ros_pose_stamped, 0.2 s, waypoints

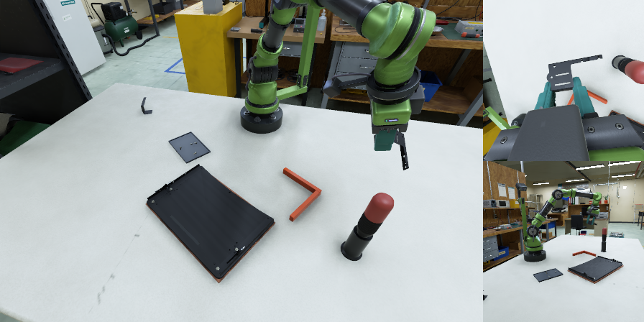R 481 -24 250, -1 40 -92, 72 -64 -29, 32. Camera 678 -441 542, -65 33 -69, 47 88 -2
pose: {position: {x: 0.4812, y: -0.0235, z: 0.2505}, orientation: {x: -0.902, y: -0.381, z: -0.072, w: 0.191}}
gripper: {position: 0.0317}

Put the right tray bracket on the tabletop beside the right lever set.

pose: {position: {x: 0.4720, y: -0.0620, z: 0.2581}, orientation: {x: -0.941, y: -0.256, z: -0.075, w: 0.210}}
gripper: {position: 0.0261}
